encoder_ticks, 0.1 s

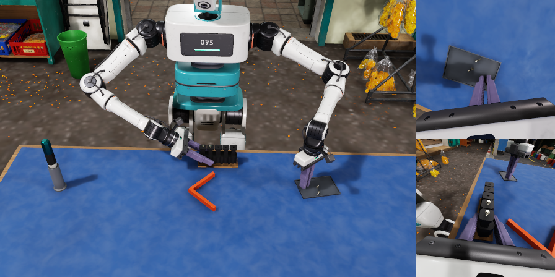R joints 56 43 -92 103 -69 28 -63, 374 25 27, -2 84 -55, 100 2 0, 41. L joints 65 59 -79 84 -102 79 65, 488 389 16, 1 0 -100, 63 -77 0, 8. Torso joints 343. Base. Camera 1529 54 1082, -77 -2 -64, -4 100 1
2685,2543,998,3224,1262,2362,1326,41,2790,2717,1153,3008,889,2941,2786,8,343,0,0,2048

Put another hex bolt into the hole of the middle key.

2684,2543,998,3225,1262,2361,1325,1,2798,2720,1157,3013,893,2953,2786,0,343,0,0,2048
